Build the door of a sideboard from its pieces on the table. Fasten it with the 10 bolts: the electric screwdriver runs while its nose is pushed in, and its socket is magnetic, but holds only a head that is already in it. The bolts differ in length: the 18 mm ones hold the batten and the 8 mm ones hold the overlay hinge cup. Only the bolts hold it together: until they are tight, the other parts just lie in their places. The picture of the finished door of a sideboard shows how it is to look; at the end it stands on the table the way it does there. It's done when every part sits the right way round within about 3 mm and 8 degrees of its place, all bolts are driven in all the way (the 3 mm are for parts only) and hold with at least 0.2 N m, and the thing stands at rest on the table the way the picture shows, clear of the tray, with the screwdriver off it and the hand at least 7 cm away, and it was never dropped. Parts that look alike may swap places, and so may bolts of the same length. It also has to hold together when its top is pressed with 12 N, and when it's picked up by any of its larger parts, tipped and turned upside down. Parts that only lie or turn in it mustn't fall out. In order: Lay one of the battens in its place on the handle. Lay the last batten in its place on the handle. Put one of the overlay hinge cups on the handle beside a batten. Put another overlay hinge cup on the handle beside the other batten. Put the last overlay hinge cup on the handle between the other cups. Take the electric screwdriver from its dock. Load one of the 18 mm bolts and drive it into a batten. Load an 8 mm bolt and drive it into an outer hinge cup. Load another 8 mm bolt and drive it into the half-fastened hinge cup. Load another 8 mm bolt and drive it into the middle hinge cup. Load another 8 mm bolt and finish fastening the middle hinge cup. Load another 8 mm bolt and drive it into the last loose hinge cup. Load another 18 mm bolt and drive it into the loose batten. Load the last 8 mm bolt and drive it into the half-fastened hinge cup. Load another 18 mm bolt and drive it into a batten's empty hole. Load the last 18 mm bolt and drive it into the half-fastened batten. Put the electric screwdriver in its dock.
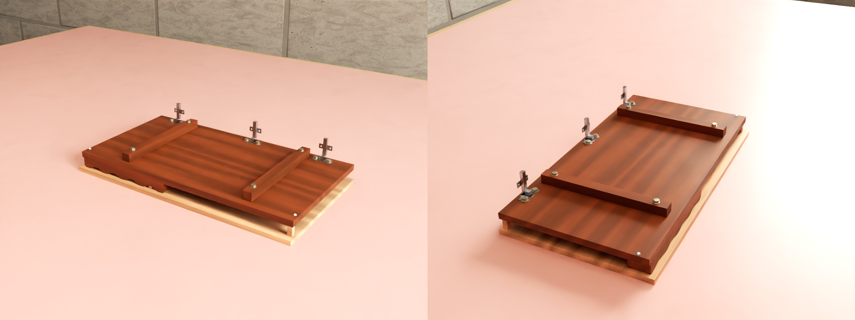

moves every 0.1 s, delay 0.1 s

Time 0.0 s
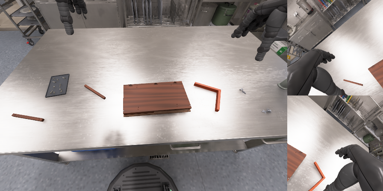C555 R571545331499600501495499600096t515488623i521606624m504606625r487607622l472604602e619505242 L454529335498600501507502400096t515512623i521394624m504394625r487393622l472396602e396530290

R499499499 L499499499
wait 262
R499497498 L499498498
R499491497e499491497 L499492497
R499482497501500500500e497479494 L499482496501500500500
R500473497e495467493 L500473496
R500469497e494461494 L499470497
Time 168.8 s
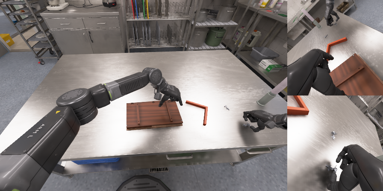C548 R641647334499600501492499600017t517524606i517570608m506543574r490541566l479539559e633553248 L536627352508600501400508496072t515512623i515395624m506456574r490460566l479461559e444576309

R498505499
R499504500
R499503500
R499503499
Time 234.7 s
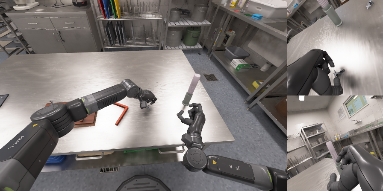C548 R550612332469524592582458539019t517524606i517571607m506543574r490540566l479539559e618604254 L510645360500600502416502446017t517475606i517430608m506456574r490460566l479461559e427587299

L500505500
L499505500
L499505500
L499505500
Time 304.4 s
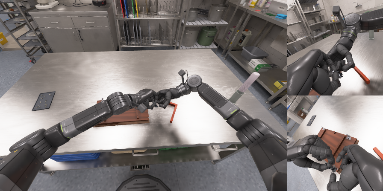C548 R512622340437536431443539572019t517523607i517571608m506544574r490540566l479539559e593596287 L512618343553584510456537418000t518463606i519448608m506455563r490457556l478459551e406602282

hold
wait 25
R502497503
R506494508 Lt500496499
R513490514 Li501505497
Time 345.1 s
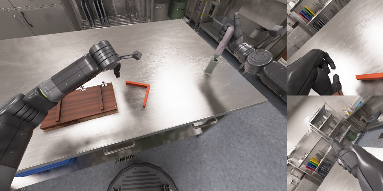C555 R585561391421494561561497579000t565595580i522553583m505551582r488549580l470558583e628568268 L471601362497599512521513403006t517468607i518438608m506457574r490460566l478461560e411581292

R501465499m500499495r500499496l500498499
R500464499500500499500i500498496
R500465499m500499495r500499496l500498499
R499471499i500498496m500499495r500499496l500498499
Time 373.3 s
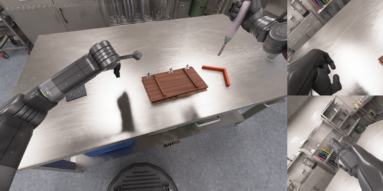C554 R585538390420494560560496580000t566595580i522548581m505546579r488542577l471551578e631546267 L471598359497599512521512403006t517468607i518438608m506457574r490460566l478461560e411578289

L488501497499510501500
L484500497499513501500
L482500496499516501500
L479502496498518501500
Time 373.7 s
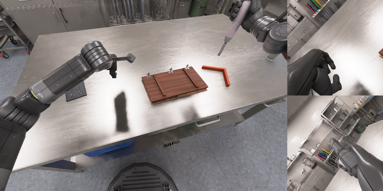C554 R585538390420494560560496580000t566595580i522548581m505546579r488542577l471551578e631546267 L467599359497599511508512401006t517468607i518438608m506457574r490460566l478461560e406578286

L478502496498519501500
L477502497498520501500
Ri500499495m500500494 L477502497498520501500
Rr500500495 L477502497498520501500
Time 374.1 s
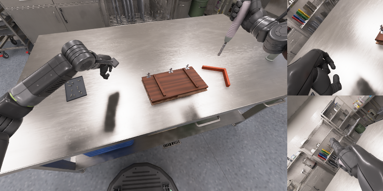C554 R586538390420494560560496580000t566595580i522548581m505546579r489542576l471551578e631546267 L460600358498600509482509402006t517468607i518438608m506457574r490460566l478461560e396576279

L478502497499520501500
Rm500500494 L478502497499520501500
Rr500500495l500499498 L477502496498520501500
L476502496498520500500
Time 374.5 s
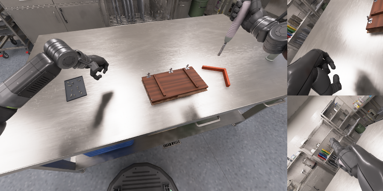C554 R586538390420494560560496580000t566595580i522548580m505545579r489542576l471550577e631546267 L452601357498600508456506410006t517468607i518438608m506457574r490460566l478461560e390574274

Rm500500494 L476502497498520500500
Rr500500495 L477503497498520500500
L478503497499520500500e496495498
L478502497499520500500
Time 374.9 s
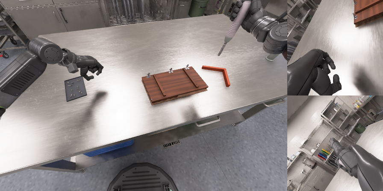C554 R586538390420494560560496580000t566595580i522547580m505545579r489541576l471550577e631546267 L443603355499600505434503425006t517468607i518438608m506457574r490460566l478461560e386573271

Ri500499495 L477502497499520501500
Rr500500495 L478502497498520500500
Rm500500494 L478502497498520500500
L478501497498520500500
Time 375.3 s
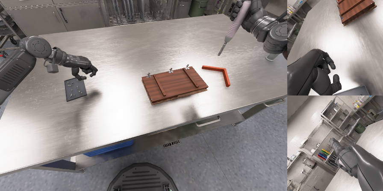C554 R586538390420494560560496580000t566595580i522547580m505545579r489541576l471550577e631546267 L435604354500600503416502445006t517468607i518438608m506457574r490460566l478461560e386571271

Rl500499498 L478501497499520500500
Rr500500495 L479501497499520500500
Rm500500494 L479502497498519500500
L481501497498518500500
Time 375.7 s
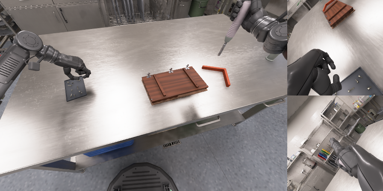C554 R586538390420494560560496580000t566595580i522547580m505545578r489541576l471550577e631546267 L427605352501600501405501470006t517468607i518438608m506457574r490460566l478461560e388570274

L482501497499516500500
L486506497499514500500
L488513497499511500500
L493518498499507500500
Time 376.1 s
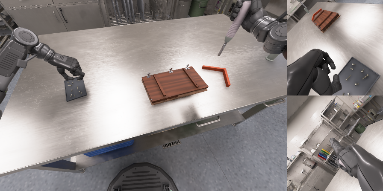C554 R586538390420494560560496580000t566595580i522547580m505544578r489541575l471549577e631546267 L420606351502600498400502491006t517468607i518438608m506457574r490460566l478461560e392568279

R499498499 L496518498
L499515498
L499510498
L499505499
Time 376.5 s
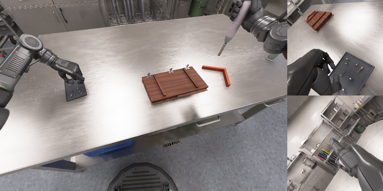C554 R586538390420494560560496580000t566595580i522547580m505544578r489541575l471549577e631546267 L419613350502600497400502498006t517468607i518438608m506457574r490460566l478461560e394570280

hold
hold
hold
hold
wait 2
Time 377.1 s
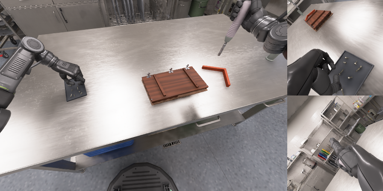C554 R586538390420494560560496580000t566595580i522547580m505544578r489541575l471549577e631546267 L418615350502600497400501498006t517468607i518438608m506457574r490460566l478461560e394571280

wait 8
L500500498
L500501496500501500500
L500503494
L500503494501501499500
L500504495
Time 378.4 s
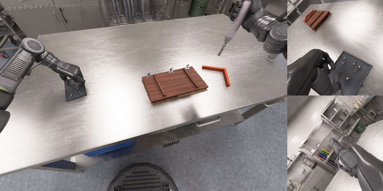C554 R586538390420494560560496580000t566595580i522547580m505544578r489541575l471549577e631546267 L419616349501600497400501499006t517468607i518438608m506457574r490460566l478461560e393571279

L500504497
L500505498
L500505499
L499505499
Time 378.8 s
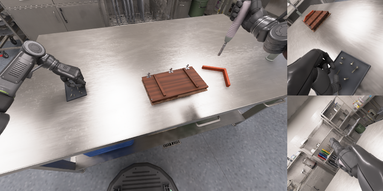C554 R586538390420494560560496580000t566595580i522547580m505544578r489541575l471549577e631546267 L419618348502600498400502499006t517468607i518438608m506457574r490460566l478461560e393573278

L499504499
hold
L500501499
L500502499
R499498499 L500499499i499500500
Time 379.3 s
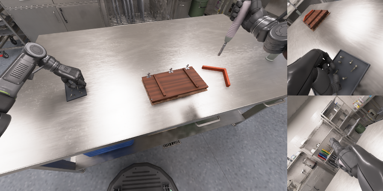C554 R586537390420494560560496580000t566595580i522547580m505544578r489541575l471549577e631546267 L419619348502600498400502499006t517468607i518438607m506457574r490460566l478461560e393573278

hold
hold
L499499499
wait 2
Lt500495500i500505501
hold
L499500499i501505500
Li501506500
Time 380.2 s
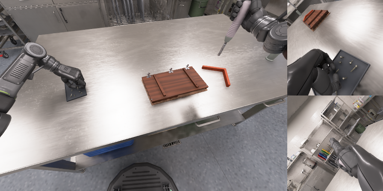C554 R585537390420494560560496580000t566595580i522547580m505544578r489541575l471549577e631546267 L419619348502600498400502499001t517465607i518442608m506457574r490460566l478461560e393573278

Li501505500
Lt500499500i500505500
Lt500498500
Lt500496500
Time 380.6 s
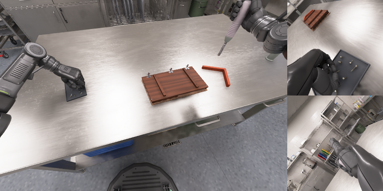C554 R585537390420494560560496580000t566595580i522547580m505544578r489541575l471549577e631546267 L419619348502600498400502499000t517463607i519447608m506457574r490460566l478461560e393573278

Lt500498500i500501500
L500500499t500500499i500502499r500500499l501499499
Lm500500498r500500498l501499498
hold
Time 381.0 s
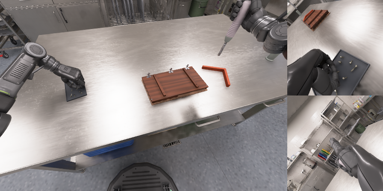C554 R585537390420494560560496580000t566595580i522547580m505544578r489541575l471549577e631546267 L419619348502600498400502499000t517461607i519448608m506457574r490460566l478461560e393573278

Lt500499499l500500498
Lm500500499r500500499
hold
hold
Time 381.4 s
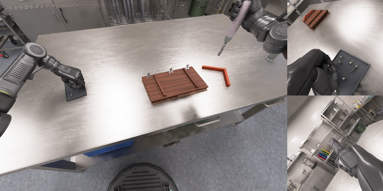C554 R585537390420494560560496580000t566595580i522547580m505544578r489541575l471549577e631546267 L419619348502600498400502499000t517462606i519449608m507457572r490460564l479461557e393573278

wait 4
L499497499
L499494499
L499492499
L500492499
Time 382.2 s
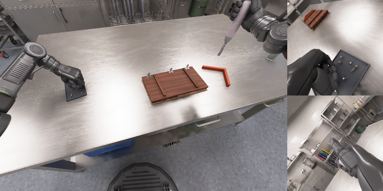C554 R585537390420494560560496580000t566595580i522547580m505544578r489541575l471549577e631546267 L419619348502600498400502499000t517462606i519449608m507457571r490460563l479461557e393573278

hold
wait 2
L499499499
hold
hold
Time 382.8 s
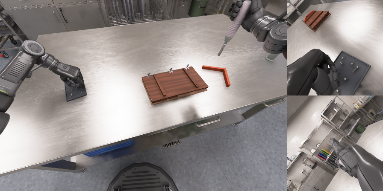C554 R585537390420494560560496580000t566595580i522547580m505544578r489541575l471549577e631546267 L419617348502600498400502499000t517462606i519449608m507457571r490460563l479461557e393573278

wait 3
Lt501499500
hold
hold
R496499498 L500497498
R490500496500499499500 L501493496501502499500
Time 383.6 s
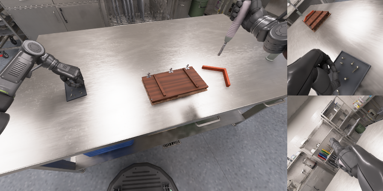C554 R585537390420494560560496580000t566595580i522547580m505544578r489541575l471549577e631546267 L419617348502600498400502499000t518462606i519449608m507457571r490460563l479461557e393572278

R480500494501497499500 L502492494503504498500
R472500493501496500500 L503494491505507496500
R462502492502495500500 L504497488507509495500
R455503489502494500500 L506497486509511493500
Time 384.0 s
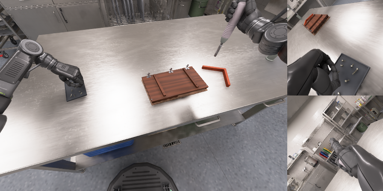C554 R579538388418494558558495581000t566595580i522547580m505544578r489541575l471549577e631546268 L420615347504600501400504504000t518462606i519449608m507457571r490460563l479461557e391573276

R448504486503492500500r500500495e493503512 L507497484510513492500
R445502484503491501500 L509497483511514492500t500499500
R445502484504491501500 L508497483511515492500
R446502483504490501500 L508498483511515492500
